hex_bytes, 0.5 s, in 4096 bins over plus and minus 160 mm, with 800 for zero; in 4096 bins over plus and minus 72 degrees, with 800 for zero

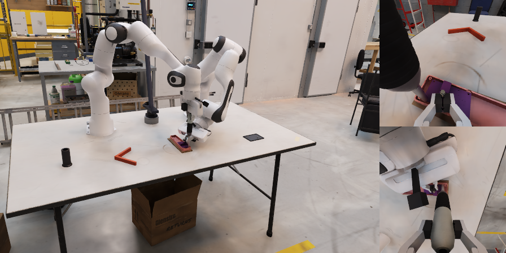R 31 543 1510, 0 100 0, 47 1 -88, 30. L 13 695 1541, -61 40 -68, -75 0 67, 2. Camera 746, 2 37 93, 100 -5 0

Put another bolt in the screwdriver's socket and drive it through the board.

7FF8077FE800800800BEC800800800800800800FFF
